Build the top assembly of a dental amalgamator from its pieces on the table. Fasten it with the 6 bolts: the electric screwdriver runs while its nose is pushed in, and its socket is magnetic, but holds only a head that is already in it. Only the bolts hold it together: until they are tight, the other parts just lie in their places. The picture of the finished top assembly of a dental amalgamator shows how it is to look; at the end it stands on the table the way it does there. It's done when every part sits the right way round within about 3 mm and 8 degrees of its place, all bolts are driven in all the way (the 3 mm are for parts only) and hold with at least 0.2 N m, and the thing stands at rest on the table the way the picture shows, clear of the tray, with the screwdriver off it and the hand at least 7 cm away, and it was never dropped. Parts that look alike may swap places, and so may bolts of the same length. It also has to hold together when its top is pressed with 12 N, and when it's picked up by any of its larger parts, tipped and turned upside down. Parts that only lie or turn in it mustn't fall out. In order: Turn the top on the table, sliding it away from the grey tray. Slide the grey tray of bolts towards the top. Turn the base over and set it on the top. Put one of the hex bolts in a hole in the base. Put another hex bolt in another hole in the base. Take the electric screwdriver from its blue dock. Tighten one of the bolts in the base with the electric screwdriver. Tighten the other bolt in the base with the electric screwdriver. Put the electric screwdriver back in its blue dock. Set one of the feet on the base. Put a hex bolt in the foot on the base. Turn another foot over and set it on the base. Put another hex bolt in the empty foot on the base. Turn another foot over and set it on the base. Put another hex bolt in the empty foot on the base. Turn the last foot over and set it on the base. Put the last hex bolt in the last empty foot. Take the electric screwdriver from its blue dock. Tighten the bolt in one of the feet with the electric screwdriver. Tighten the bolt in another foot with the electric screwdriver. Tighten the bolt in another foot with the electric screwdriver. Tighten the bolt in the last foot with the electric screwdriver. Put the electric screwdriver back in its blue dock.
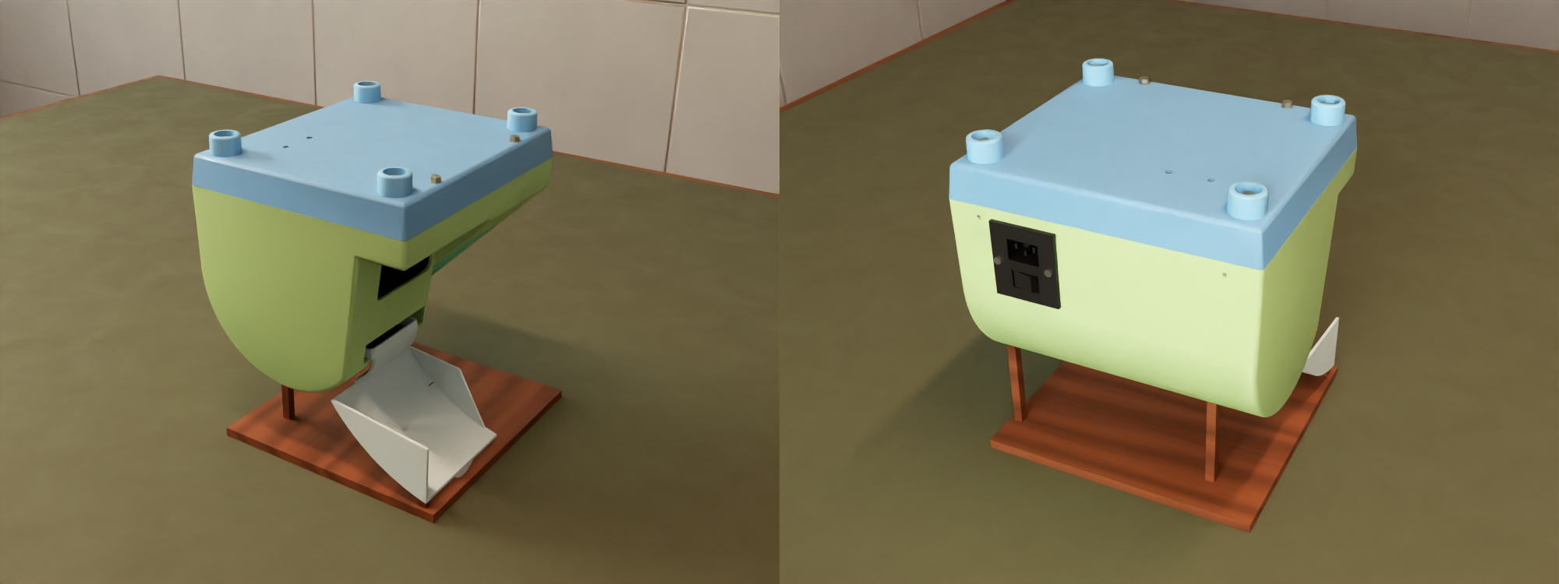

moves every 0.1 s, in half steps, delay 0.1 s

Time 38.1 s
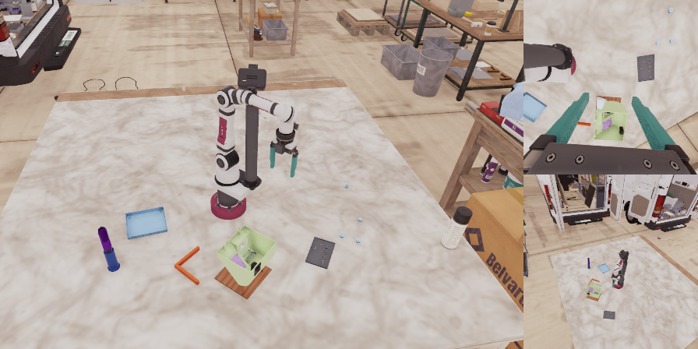C538 R528727545499600500582501443080

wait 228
R499502498
R498510481
R496520462501500502500
R494532443
R495530447501500502500
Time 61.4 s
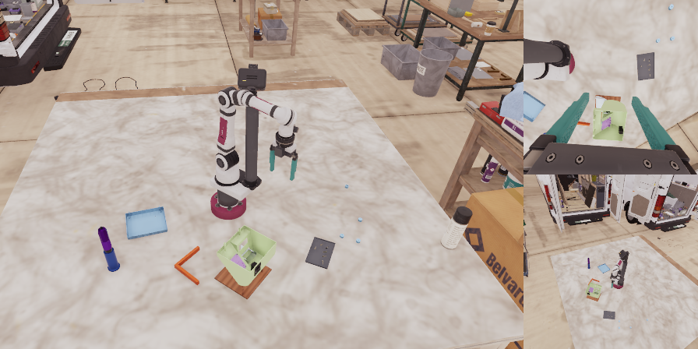C538 R528730541499600500582501443080

R496516473
hold
R500500500
hold
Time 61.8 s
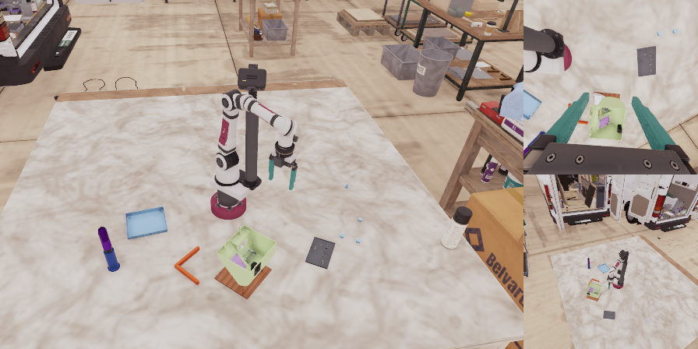C538 R527734534498600501582502443080

hold
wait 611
R497500497500502500460
R484500485500502500460
R471500471500500500460
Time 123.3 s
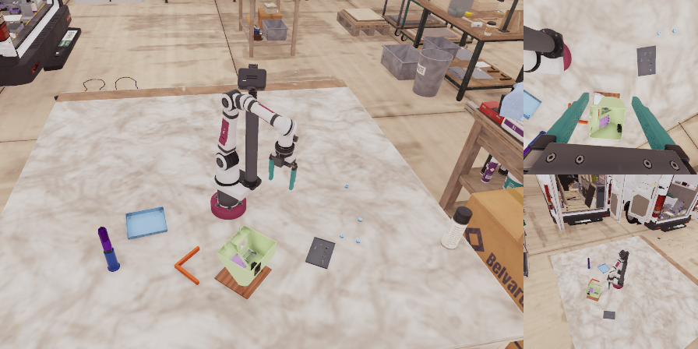C538 R527734534498600501582502442075

R451502456500498500466
R436504446500494500500
R436512441500484500500
R445520442500474500500
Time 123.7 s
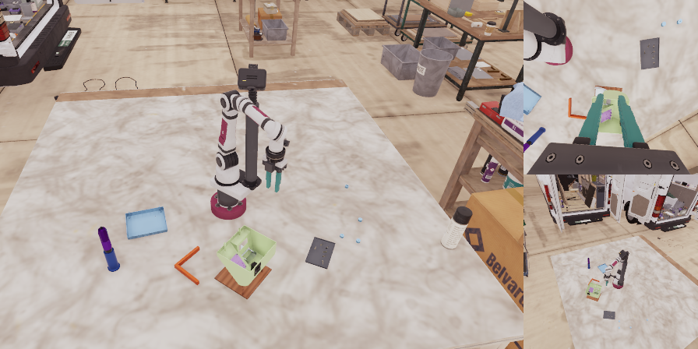C538 R517734525499600502583502444026

R461524448500466500500
R474524453498464501500
R479526455498464501500
R479528455500462500500
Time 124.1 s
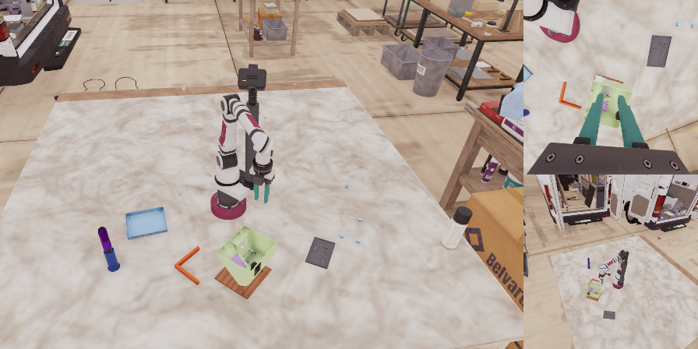C538 R508739514500600502593501464026

R475528454500462500500
R472528453499464498500
R475528454499464498500
R477528455499462498500
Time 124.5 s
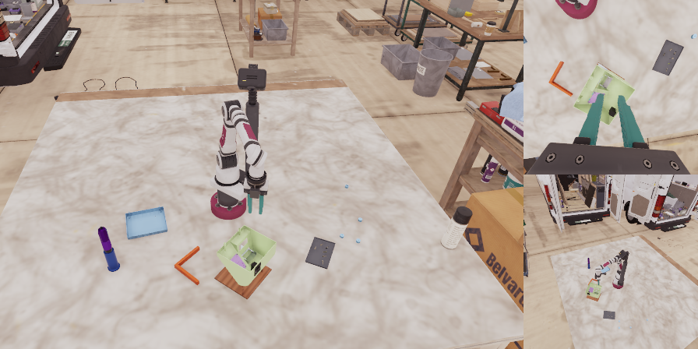C538 R502745504500600503600500491026

R476528458499462498500
R477528460497464499500
R480530461497464499500
R480530461499464498500
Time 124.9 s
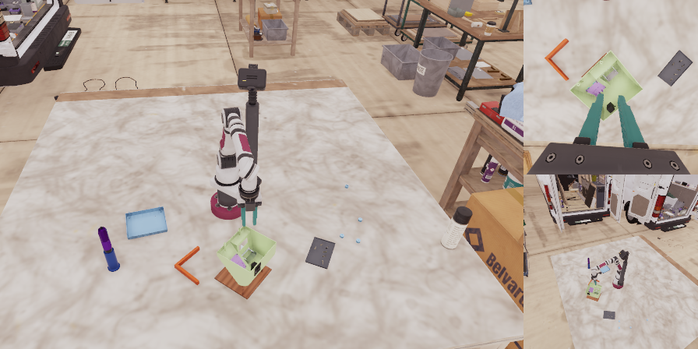C538 R497751495501600504598498518026

R479530459499462498500
R479532459497464499500
R479534459497464499500
R479532459498464496500
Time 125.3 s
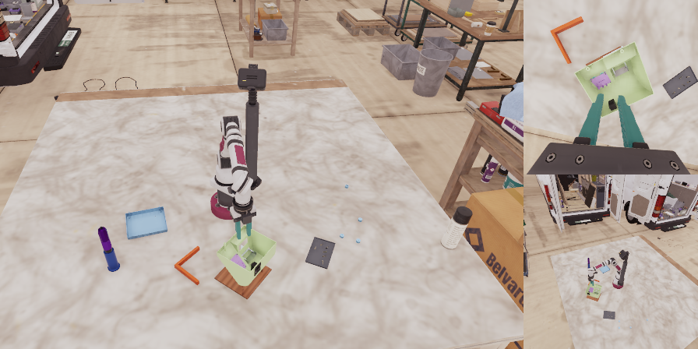C538 R493758487502600504590496544026

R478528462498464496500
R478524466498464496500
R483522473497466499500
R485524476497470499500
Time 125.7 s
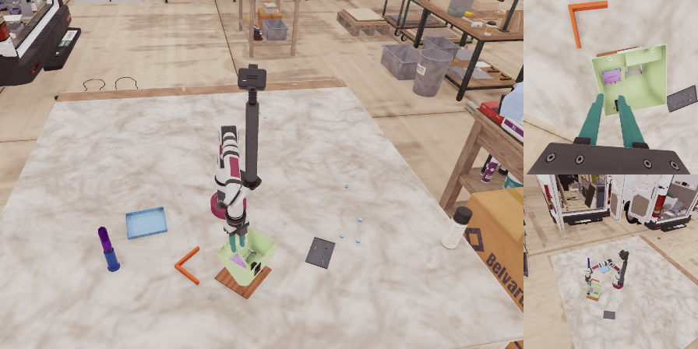C538 R488764479504600505574494566026

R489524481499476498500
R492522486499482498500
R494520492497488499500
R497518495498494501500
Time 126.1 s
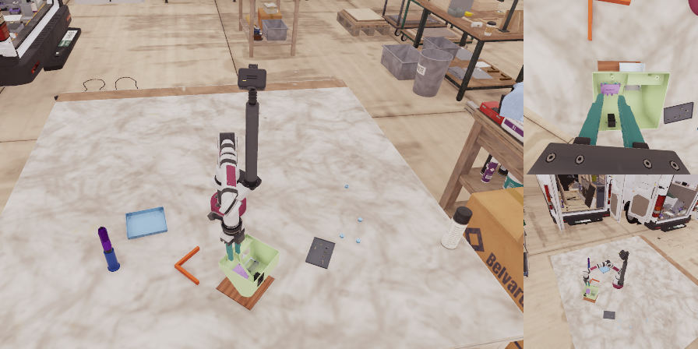C538 R485769474504600505561493579026

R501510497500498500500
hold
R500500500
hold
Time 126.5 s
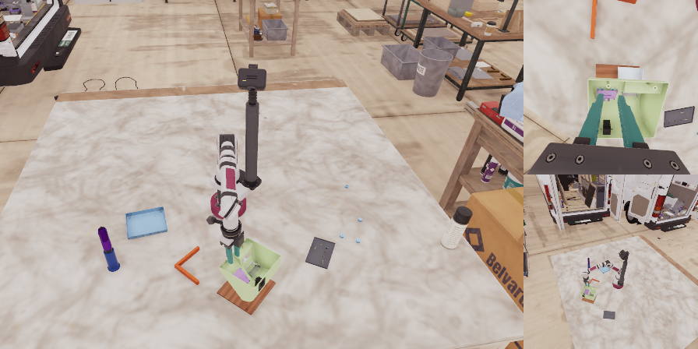C538 R485772474505600505558493581026

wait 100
R502500490500498500500
R506498475
R508500465500498500500
R508502461500496500500
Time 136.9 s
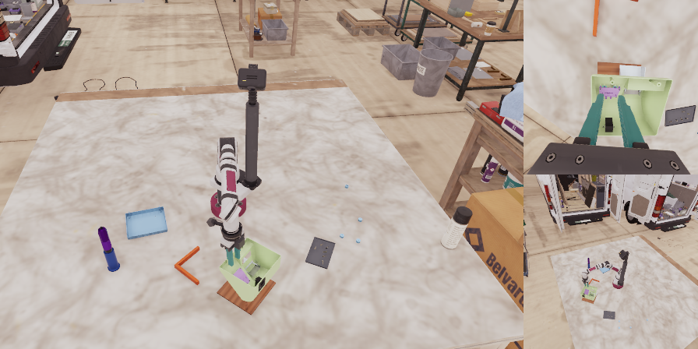C538 R486771470504600505558493581026

R508500461
R509500463498498501500
R508500465
R506500471
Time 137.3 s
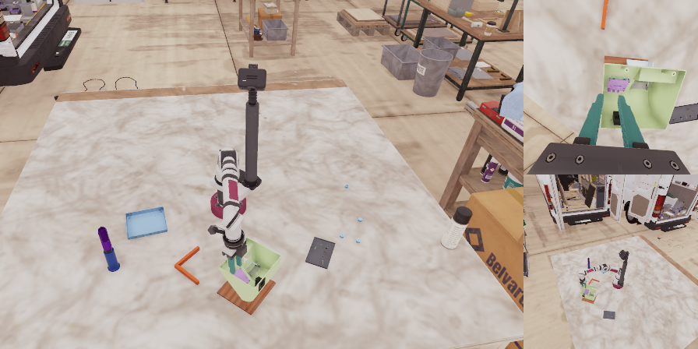C538 R488771462504600506556493583026

R503500479
R503500488
R501500493
hold
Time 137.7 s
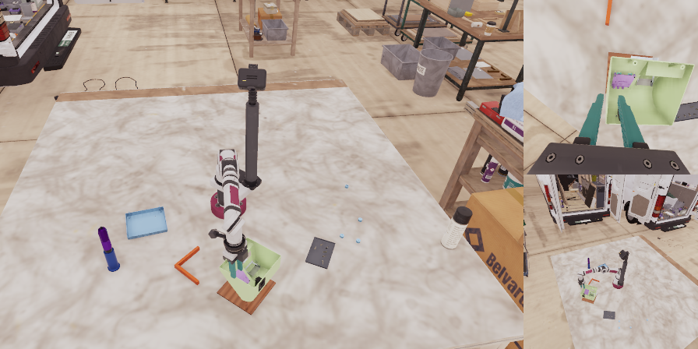C538 R488771459504600505556493583026

hold
hold
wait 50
R500506500
R500518500
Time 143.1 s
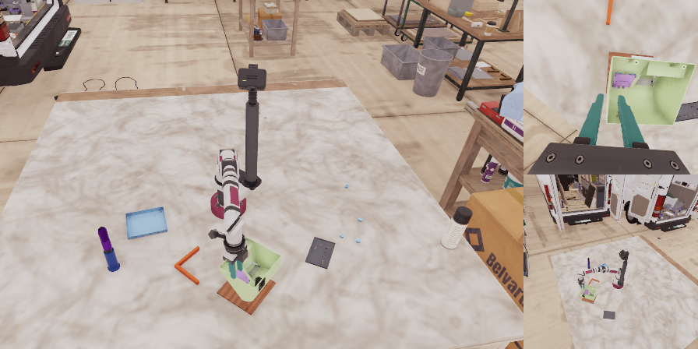C538 R488771458504600505556494583026

R500528500
R500532500
R500532500
R500530500
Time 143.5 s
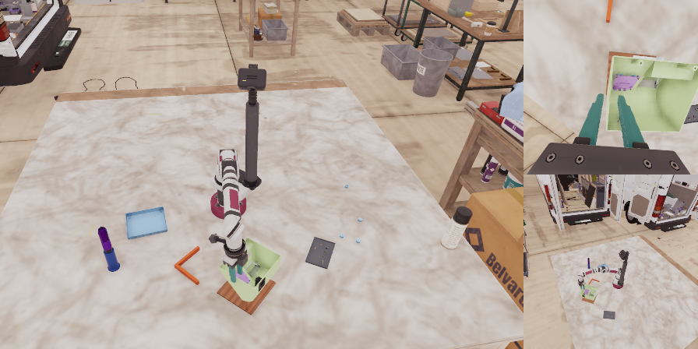C538 R488778458504600505556493583026

R500524500
R499516498
R497510499
hold
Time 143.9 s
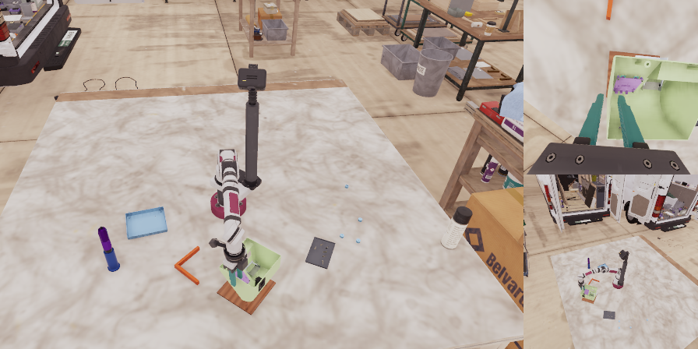C538 R488782458504600505556493583026

hold
hold
R500500500500500500474
hold
hold
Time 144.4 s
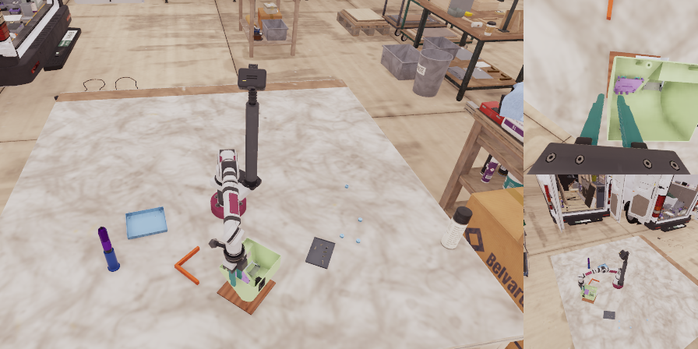C538 R488783458504600505556494583016

hold
hold
hold
hold
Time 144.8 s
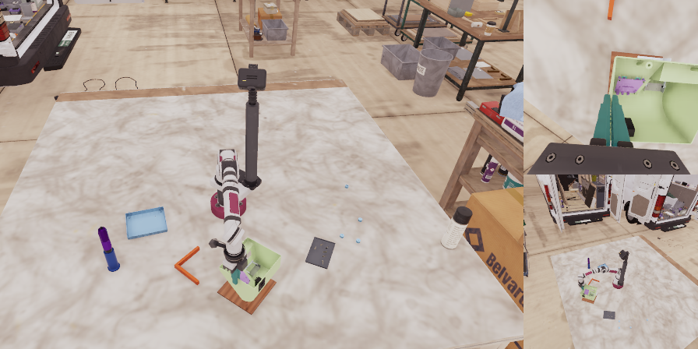C538 R488783458503600504556495583001

R502498504
hold
R501498502503500497500
hold
hold
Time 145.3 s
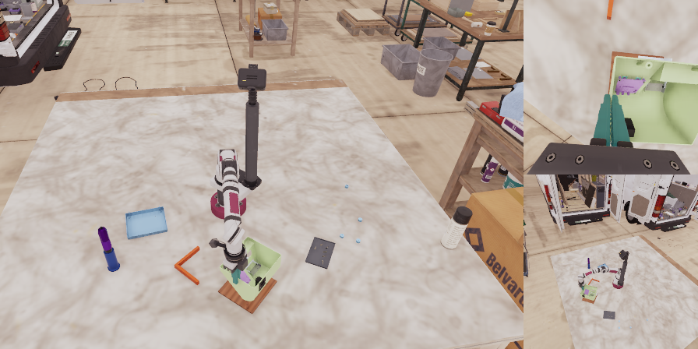C538 R488783458504600505556494583001

hold
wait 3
R498494501
R496484502502504499500
R492482502502510499500
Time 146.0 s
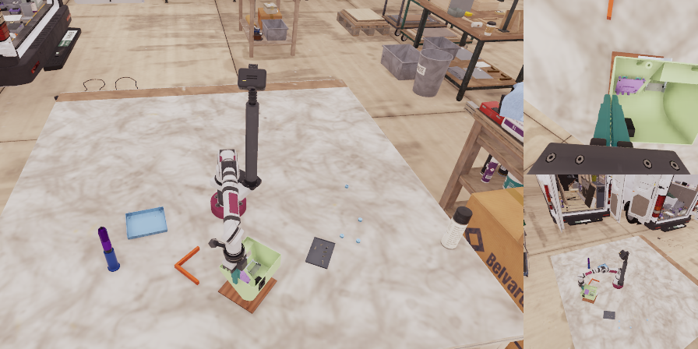C538 R488782458504600505556494583001

R485490500502516499500
R478496499502520499500
R476498500502522499500
R479498503502522499500
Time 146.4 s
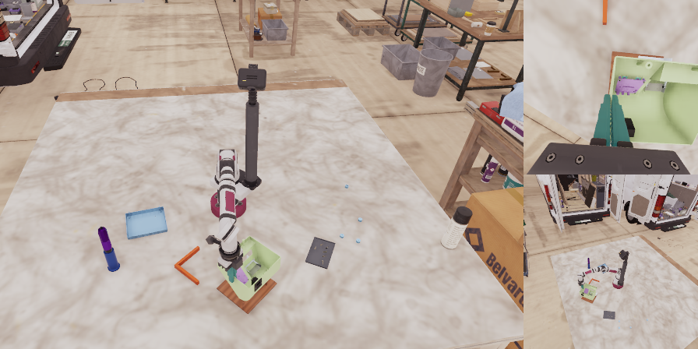C538 R484780458505600504566494575001

R481498502502522499500
R481498502502520499500
R482498504502520499500
R483498506502522499500
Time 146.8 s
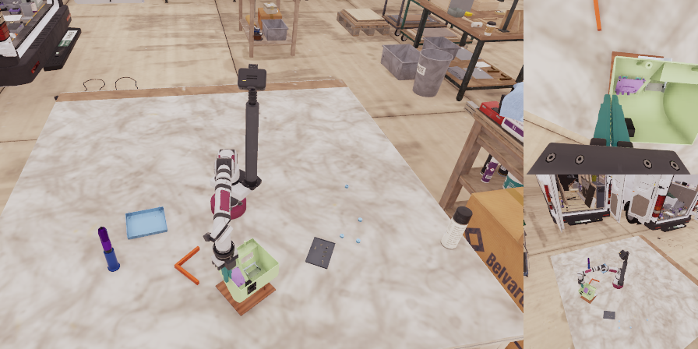C538 R480780458505600504578493563001

R480498505502522499500
R481498507502520499500
R483498506502520499500
R485498505502522499500
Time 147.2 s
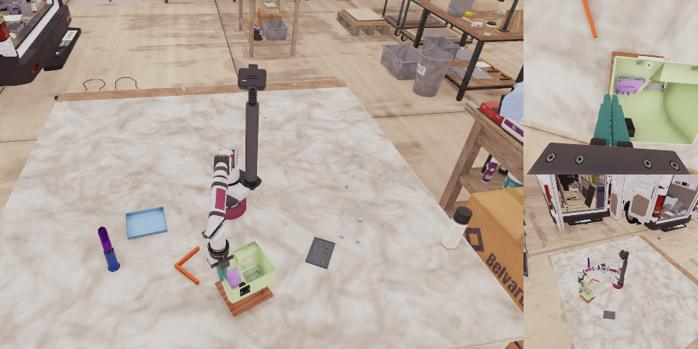C538 R476780459506600502587494549001

R485498505502522499500
R484500508502522499500
R484498508501520497500
R485498507501520497500
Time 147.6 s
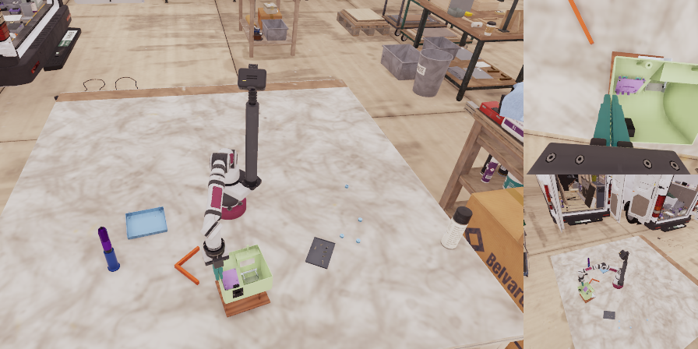C538 R472780460506600502594494534001

R487498506502522499500
R488498508502522499500
R487498506502520499500
R487498506501522497500
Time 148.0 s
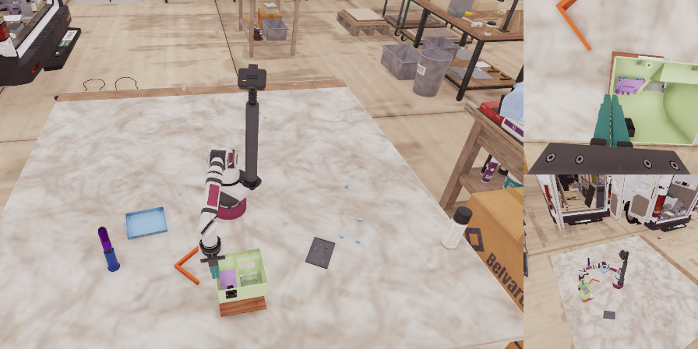C538 R470780461506600500598494518001

R490498507501522497500
R491496509501520497500
R492496506502520499500
R492496506502522499500
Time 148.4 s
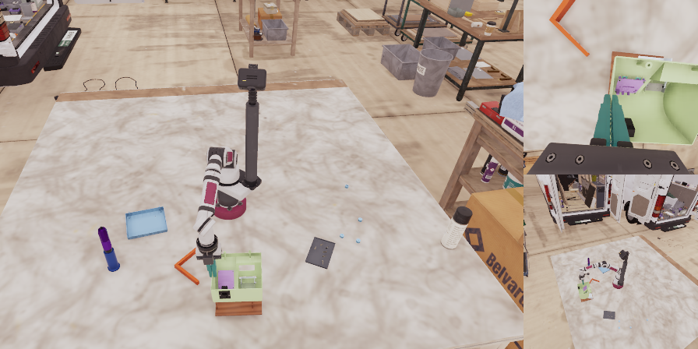C538 R467780462506600500600494501001

R492498506501522497500
R492500506501520497500
R494500507501518497500
R496504506501514497500
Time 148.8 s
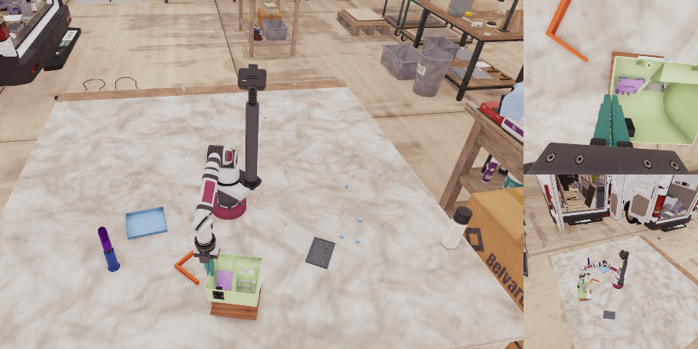C538 R465780464506600499599494485001

R499512503499508498500
R501514502
hold
R500502500500500500525
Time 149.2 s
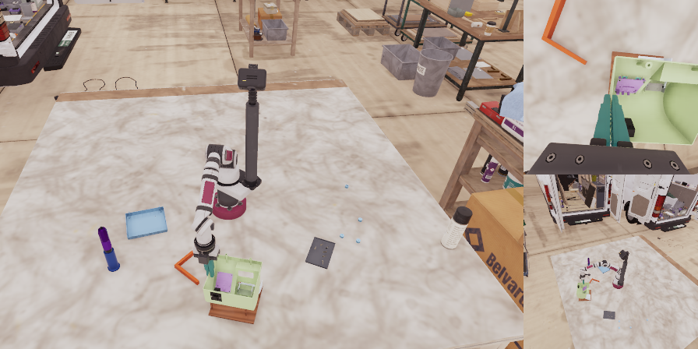C538 R465783464506600498598494480001

hold
hold
hold
hold
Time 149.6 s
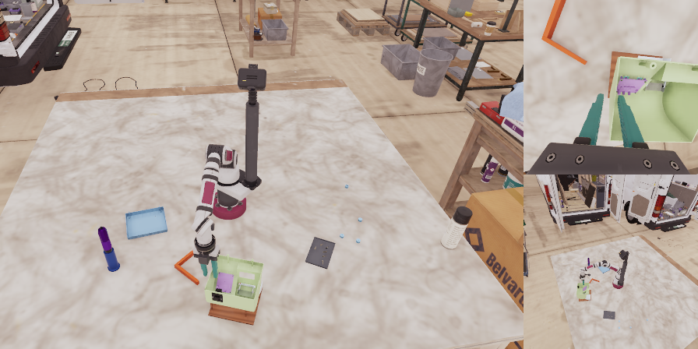C538 R465783464506600498598494480026

hold
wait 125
R500494500
R500478500
R500462500
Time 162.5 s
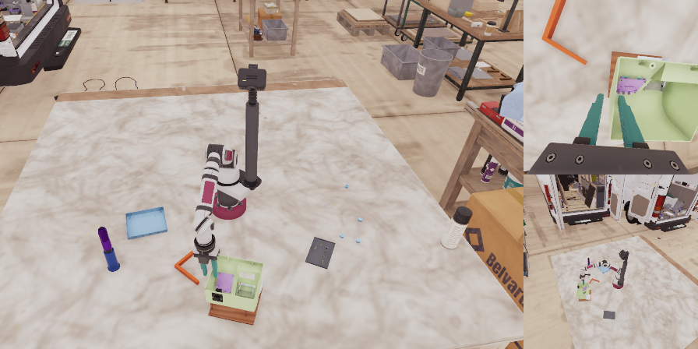C538 R465782464506600498598494480026

R504450498
R518450496502502495500
R553462491504506485500
R585476489504508476500
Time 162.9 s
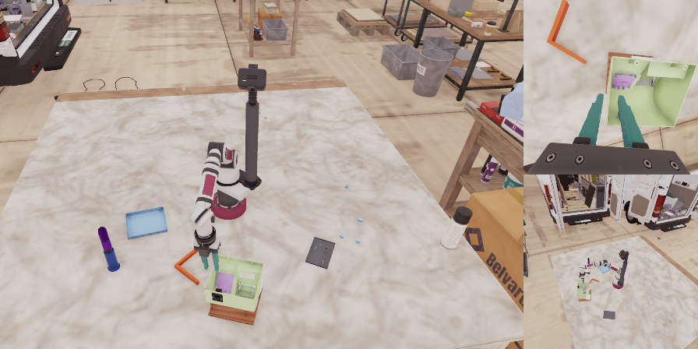C538 R468771463508600499597491478026

R604490492505510473500
R610496496506508475500
R612496504507506477500
R607498513509506481503
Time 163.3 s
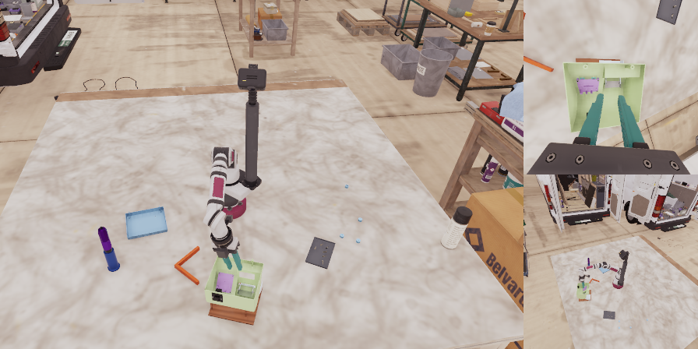C538 R490769462525597502593476472026

R605500522509504487500
R602504535507500492495
R596512546506498495500
R589522554506500495492
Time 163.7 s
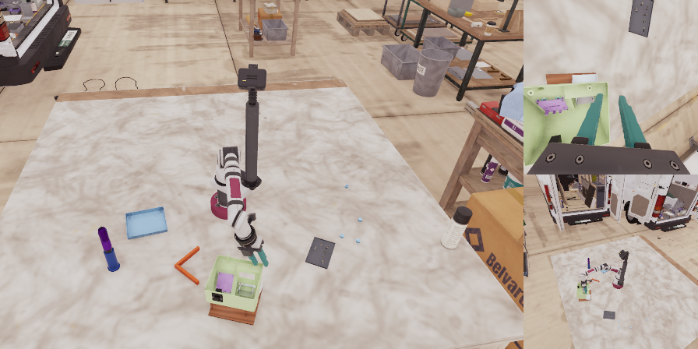C538 R512769468532594507591471469026

R580538558509500496500
R573550559511500495500
R568558557514500496500
R563562557514502498500
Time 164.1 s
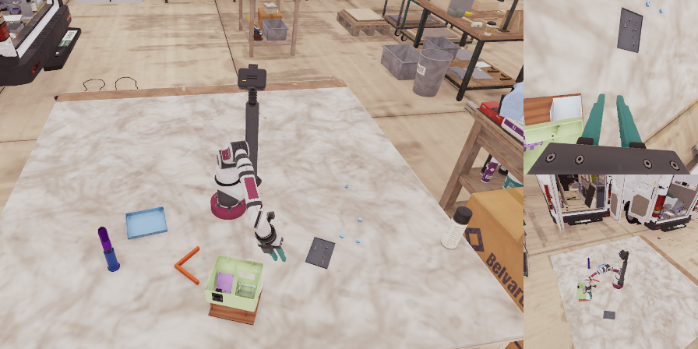C538 R529778480535593513590471467021

R561566560515502500500
R559566561514500502496
R560564565516498506500
R560560567516496510495
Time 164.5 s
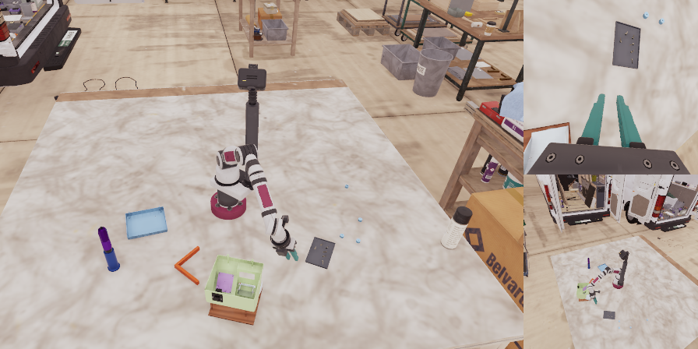C538 R542792493533592523590476464019

R558556573515496513500
R554552574514498516500
R546546571512498517500
R535538563508500514500
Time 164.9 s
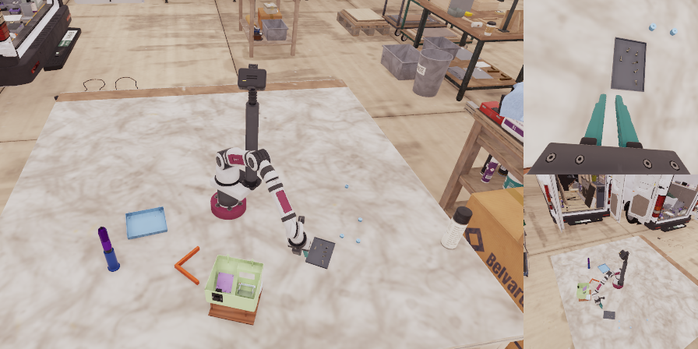C538 R554804508522592533593491464016

R525534550507502510500
R519530536504500509500
R512526521503500505500
R507518510
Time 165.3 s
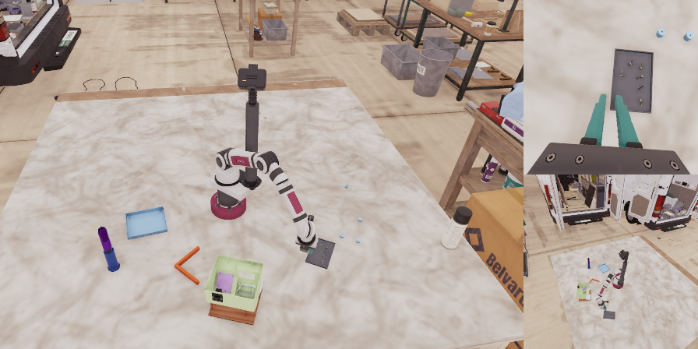C538 R559811518514592537593500464016

hold
R500502500
hold
hold
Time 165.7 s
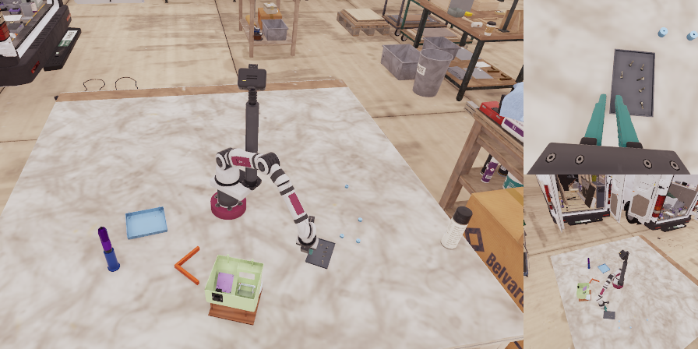C538 R559813519514592537593500464016

hold
hold
hold
R500500500501500502500
hold
R500500500500500500500
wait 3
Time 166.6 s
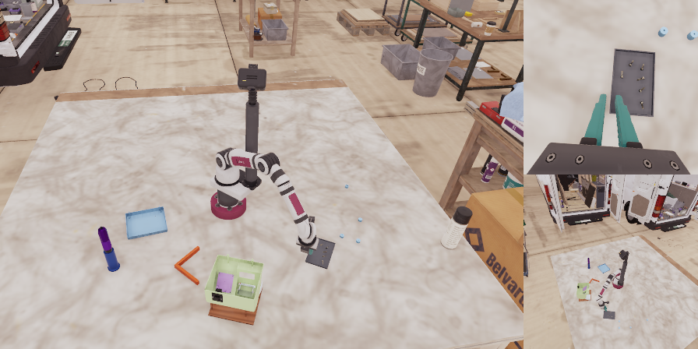C538 R559813519514592537593501464016

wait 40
R500502500500500500503
R500510500
R500520500500500500497
R502522499
R502520499500502500500
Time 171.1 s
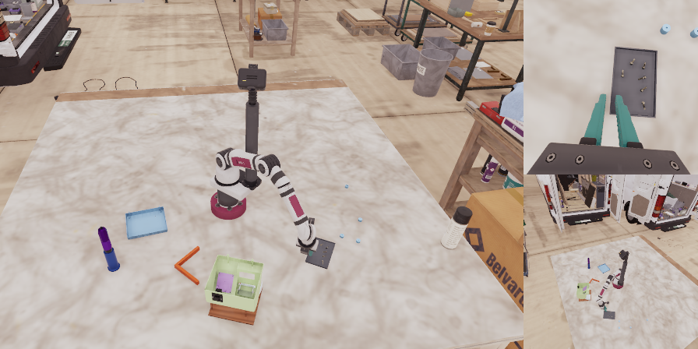C538 R560815519514592538593501464014

R500514500
R500510500
hold
R500502500
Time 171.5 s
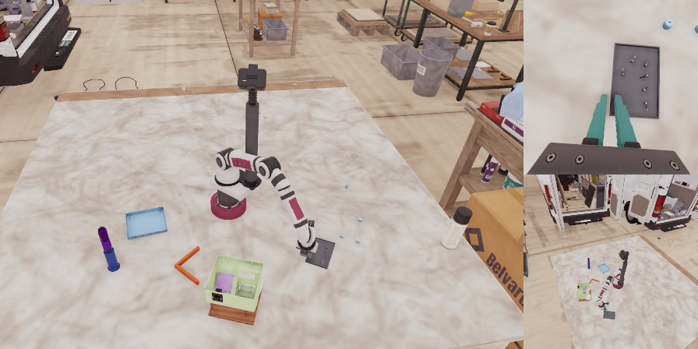C538 R560818519514592538593501463013

R500500500500500500487
hold
hold
hold
hold
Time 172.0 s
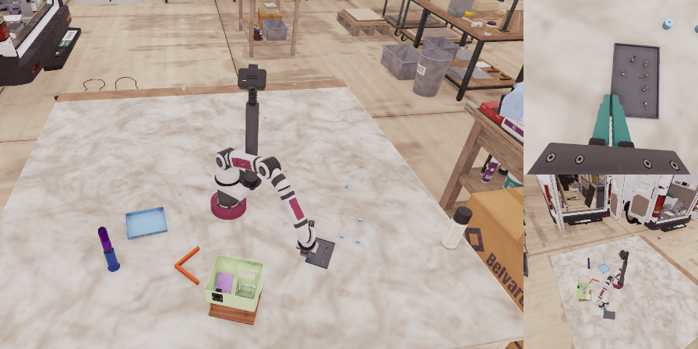C538 R560818519514592537593501463003

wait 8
R496500500
R487500500500502500500
R478500499500504500500
R471500498499506503500
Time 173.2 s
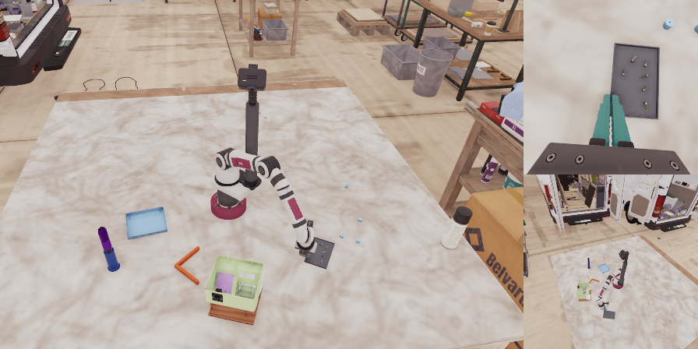C538 R559818519516591537592499462003

R463500497500506504500
R456500496501508502500
R450500497501508502500
R446500496501510502500
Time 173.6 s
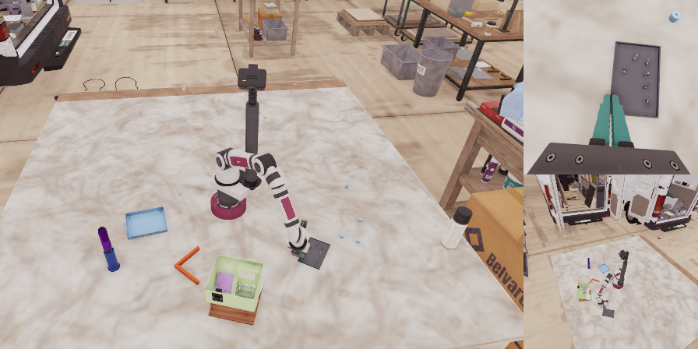C538 R551818518518591536590500456003

R443500495499510503500
R441500496499510503500
R442498498501510502500
R442498498501508502500
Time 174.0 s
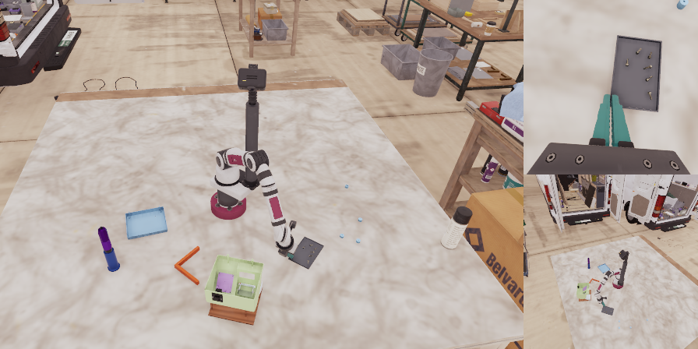C538 R540818517522591534586499448003

R442498498499508503500
R442498498501508502500
R442500498502510504500
R444496497499510503500
